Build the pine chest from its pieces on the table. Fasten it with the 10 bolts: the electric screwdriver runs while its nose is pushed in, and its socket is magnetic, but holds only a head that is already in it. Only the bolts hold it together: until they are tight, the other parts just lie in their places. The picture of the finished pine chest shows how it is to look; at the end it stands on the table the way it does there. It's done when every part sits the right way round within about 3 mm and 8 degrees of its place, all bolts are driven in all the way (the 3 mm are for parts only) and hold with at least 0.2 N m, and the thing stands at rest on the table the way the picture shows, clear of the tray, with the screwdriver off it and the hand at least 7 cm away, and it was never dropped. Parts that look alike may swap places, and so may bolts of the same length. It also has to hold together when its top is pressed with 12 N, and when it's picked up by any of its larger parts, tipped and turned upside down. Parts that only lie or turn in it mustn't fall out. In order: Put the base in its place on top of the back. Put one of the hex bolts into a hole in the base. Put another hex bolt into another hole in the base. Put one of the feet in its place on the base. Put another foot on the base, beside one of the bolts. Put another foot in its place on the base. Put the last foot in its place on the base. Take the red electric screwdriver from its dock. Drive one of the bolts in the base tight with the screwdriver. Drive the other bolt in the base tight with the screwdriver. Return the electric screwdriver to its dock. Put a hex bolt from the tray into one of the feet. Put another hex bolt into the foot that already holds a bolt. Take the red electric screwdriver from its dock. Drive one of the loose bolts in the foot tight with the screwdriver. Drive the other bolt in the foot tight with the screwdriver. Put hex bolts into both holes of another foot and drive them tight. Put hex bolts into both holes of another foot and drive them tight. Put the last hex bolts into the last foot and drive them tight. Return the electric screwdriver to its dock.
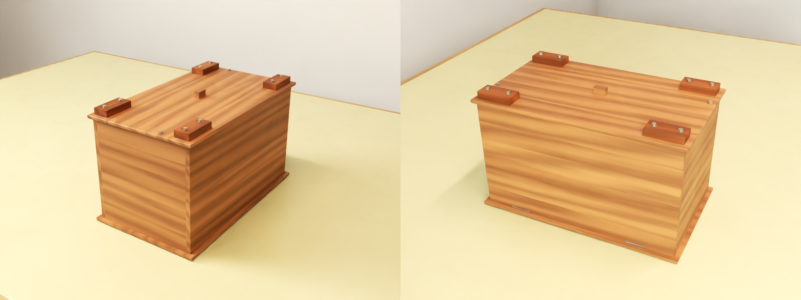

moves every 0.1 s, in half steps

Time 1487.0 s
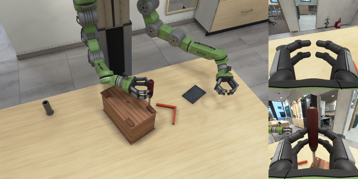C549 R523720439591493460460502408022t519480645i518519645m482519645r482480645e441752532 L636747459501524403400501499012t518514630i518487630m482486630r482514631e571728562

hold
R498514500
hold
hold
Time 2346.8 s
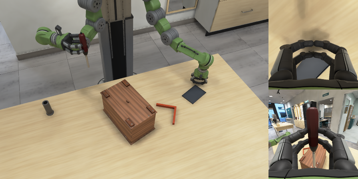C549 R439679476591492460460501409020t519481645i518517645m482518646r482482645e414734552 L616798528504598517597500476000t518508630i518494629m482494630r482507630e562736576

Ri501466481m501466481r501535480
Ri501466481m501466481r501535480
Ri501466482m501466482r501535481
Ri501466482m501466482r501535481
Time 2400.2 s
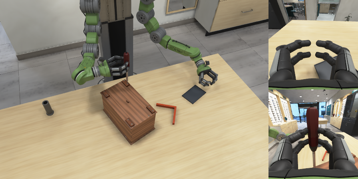C549 R491712480594492533533501406018t519482645i518516645m482517645r482483645e433737534 L630778505535525410407501464012t518514631i518486630m482486630r482514630e545754604

R498504500502500498500
R498508500 L500498502
R498510502
R500510502
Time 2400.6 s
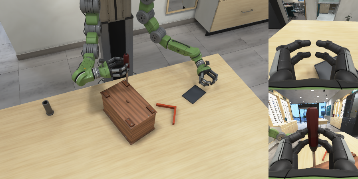C549 R491714479594491533533502406018t519482645i518516645m482517645r482483645e433737535 L630778505535525410407501464012t518514631i518486630m482486630r482514630e545754604

R500510502
R499506504
R499502504
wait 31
R498498502
R498500502
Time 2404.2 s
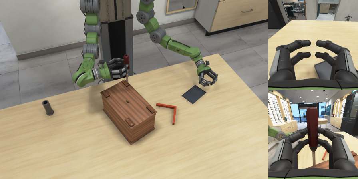C549 R491716479594491533533502406018t519482645i518516645m482517645r482483645e433738535 L630778505535525410407501464012t518514631i518486630m482486630r482514630e545754604

R498500502
hold
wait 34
R500500502
R500502502
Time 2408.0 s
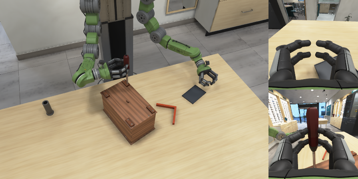C549 R491716479594491533533502406018t519482645i518516645m482517645r482483645e433738535 L630778505535525410407501464012t518514631i518486630m482486630r482514630e545754604

R498502502
hold
hold
hold
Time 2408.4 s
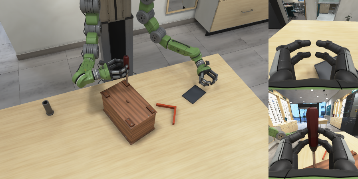C549 R491717479594491533533502406018t519483645i518516645m482517645r482483645e433738535 L630778505535525410407501464012t518514631i518486630m482486630r482514630e545754604

hold
R500498502
hold
hold
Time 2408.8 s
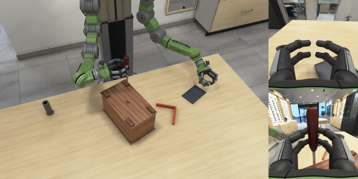C549 R491717479594491533533502406018t519483645i518516645m482517645r482483645e433738535 L630778505535525410407501464012t518514631i518486630m482486630r482514630e545754604

R498498502
hold
hold
Re501512496
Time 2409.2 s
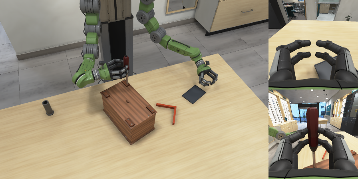C549 R491717479594491533533502406018t519483645i518516645m482517645r482483645e433738535 L630778505535525410407501464012t518514631i518486630m482486630r482514630e545754604

Le502498498
Re501506496
Le502490498
hold
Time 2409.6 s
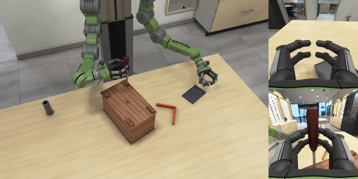C549 R491717479594491533533502406018t519483645i518516645m482517645r482483645e433740534 L630778505535525410407501464012t518514631i518486630m482486630r482514630e545754604

hold
hold
hold
hold
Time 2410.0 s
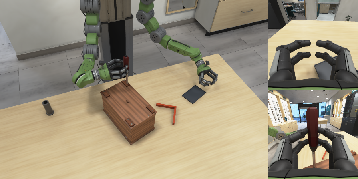C549 R491717479594491533533502406018t519483645i518516645m482517645r482483645e433739534 L630778505535525410407501464012t518514631i518486630m482486630r482514630e545754604

hold
hold
hold
hold
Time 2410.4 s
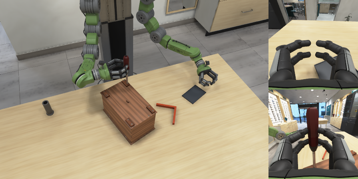C549 R491717479594491533533502406018t519483645i518516645m482517645r482483645e433739534 L630778505535525410407501464012t518514631i518486630m482486630r482514630e545754604

hold
hold
hold
hold
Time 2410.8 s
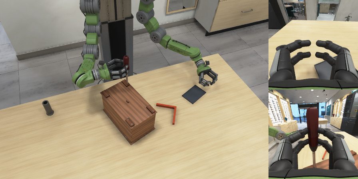C549 R491717479594491533533502406018t519483645i518516645m482517645r482483645e433739534 L630778505535525410407501464012t518514631i518486630m482486630r482514630e545754604

hold
hold
hold
hold
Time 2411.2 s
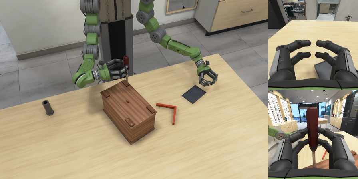C549 R491717479594491533533502406018t519483645i518516645m482517645r482483645e433739534 L630778505535525410407501464012t518514631i518486630m482486630r482514630e545754604

hold
hold
hold
hold
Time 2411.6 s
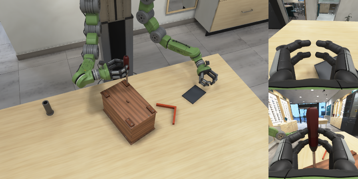C549 R491717479594491533533502406018t519483645i518516645m482517645r482483645e433739534 L630778505535525410407501464012t518514631i518486630m482486630r482514630e545754604

hold
hold
hold
hold
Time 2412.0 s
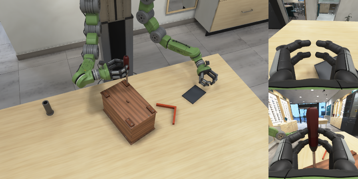C549 R491717479594491533533502406018t519483645i518516645m482517645r482483645e433739534 L630778505535525410407501464012t518514631i518486630m482486630r482514630e545754604

hold
hold
hold
hold
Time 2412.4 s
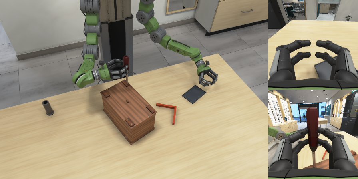C549 R491717479594491533533502406018t519483645i518516645m482517645r482483645e433739534 L630778505535525410407501464012t518514631i518486630m482486630r482514630e545754604

hold
hold
hold
hold
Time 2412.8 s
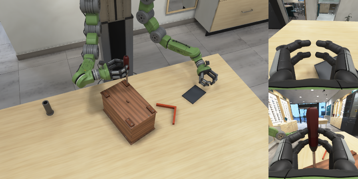C549 R491717479594491533533502406018t519483645i518516645m482517645r482483645e433739534 L630778505535525410407501464012t518514631i518486630m482486630r482514630e545754604

R500500502
R500506502
R500508502
R500512502
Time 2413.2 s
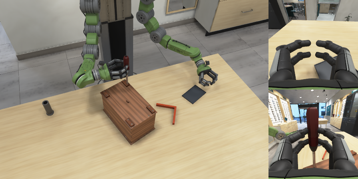C549 R491718479594491533533502406018t519483645i518516645m482517645r482483645e433739534 L630778505535525410407501464012t518514631i518486630m482486630r482514630e545754603

R500512502t499522490
hold
hold
hold
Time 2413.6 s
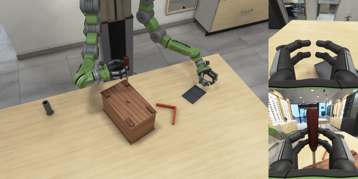C549 R491718479594491533533502406018t518482645i518516645m482517645r482483645e433739535 L630778505535525410407501464012t518514631i518486630m482486630r482514630e545754603

R500510502
hold
hold
hold
